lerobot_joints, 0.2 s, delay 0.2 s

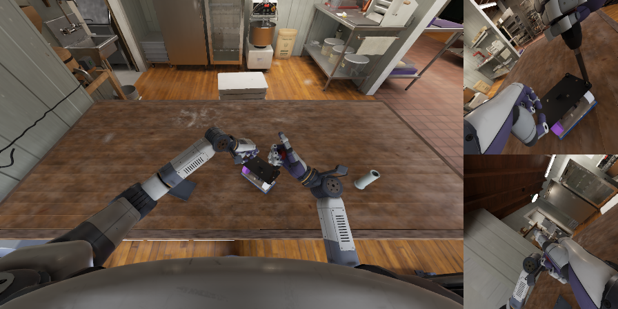R joints -9 13 5 116 109 -55 10, 429 -108 305, -10 98 18, 99 7 15, 0, tips 67 94 80, 21 39 74, 5 33 60, -11 30 57, -27 39 69. L joints 40 14 -52 89 50 -60 -7, 537 -78 130, 0 -16 -99, -51 85 -14, 2, tips 17 -35 107, 18 -60 108, 6 -43 74, -10 -40 66, -21 -39 60. Torso joints 753. Base. Head 0 52. Camera 125 0 698, 61 0 -79, 0 -100 0
{"right_j1.pos": -9.5, "right_j2.pos": 13.0, "right_j3.pos": 5.3, "right_j4.pos": 115.9, "right_j5.pos": 109.4, "right_j6.pos": -54.6, "right_j7.pos": 10.3, "right_grip.pos": 0, "right_thumb_x.pos": 67.5, "right_thumb_y.pos": 94.3, "right_thumb_z.pos": 79.6, "right_index_x.pos": 21.3, "right_index_y.pos": 39.4, "right_index_z.pos": 73.7, "right_middle_x.pos": 5.2, "right_middle_y.pos": 32.6, "right_middle_z.pos": 59.7, "right_ring_x.pos": -11.5, "right_ring_y.pos": 30.0, "right_ring_z.pos": 56.6, "right_little_x.pos": -27.3, "right_little_y.pos": 39.3, "right_little_z.pos": 69.0, "left_j1.pos": 40.1, "left_j2.pos": 13.7, "left_j3.pos": -52.2, "left_j4.pos": 89.3, "left_j5.pos": 50.2, "left_j6.pos": -60.0, "left_j7.pos": -7.2, "left_grip.pos": 2, "left_thumb_x.pos": 17.4, "left_thumb_y.pos": -34.5, "left_thumb_z.pos": 106.6, "left_index_x.pos": 18.4, "left_index_y.pos": -59.9, "left_index_z.pos": 108.2, "left_middle_x.pos": 6.2, "left_middle_y.pos": -43.2, "left_middle_z.pos": 74.3, "left_ring_x.pos": -9.8, "left_ring_y.pos": -40.4, "left_ring_z.pos": 66.0, "left_little_x.pos": -21.0, "left_little_y.pos": -38.9, "left_little_z.pos": 60.0, "t1.pos": 753.5, "forward.pos": 0.0, "left.pos": 0.0, "turn_left.pos": 0.0, "pan.pos": -0.1, "tilt.pos": 52.1}

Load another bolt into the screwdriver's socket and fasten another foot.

{"right_j1.pos": -9.3, "right_j2.pos": 12.9, "right_j3.pos": 5.2, "right_j4.pos": 115.1, "right_j5.pos": 109.6, "right_j6.pos": -55.0, "right_j7.pos": 9.5, "right_grip.pos": 0, "right_thumb_x.pos": 64.5, "right_thumb_y.pos": 95.9, "right_thumb_z.pos": 79.9, "right_index_x.pos": 21.4, "right_index_y.pos": 39.6, "right_index_z.pos": 70.9, "right_middle_x.pos": 5.3, "right_middle_y.pos": 34.8, "right_middle_z.pos": 56.9, "right_ring_x.pos": -11.6, "right_ring_y.pos": 31.4, "right_ring_z.pos": 54.0, "right_little_x.pos": -27.5, "right_little_y.pos": 40.0, "right_little_z.pos": 67.5, "left_j1.pos": 40.0, "left_j2.pos": 13.7, "left_j3.pos": -52.2, "left_j4.pos": 89.3, "left_j5.pos": 50.2, "left_j6.pos": -60.0, "left_j7.pos": -7.2, "left_grip.pos": 2, "left_thumb_x.pos": 17.4, "left_thumb_y.pos": -33.9, "left_thumb_z.pos": 107.0, "left_index_x.pos": 18.4, "left_index_y.pos": -60.1, "left_index_z.pos": 108.4, "left_middle_x.pos": 6.1, "left_middle_y.pos": -43.3, "left_middle_z.pos": 74.8, "left_ring_x.pos": -10.7, "left_ring_y.pos": -40.0, "left_ring_z.pos": 66.0, "left_little_x.pos": -20.8, "left_little_y.pos": -39.7, "left_little_z.pos": 59.5, "t1.pos": 753.6, "forward.pos": 0.0, "left.pos": -0.2, "turn_left.pos": 0.0, "pan.pos": -0.1, "tilt.pos": 52.0}
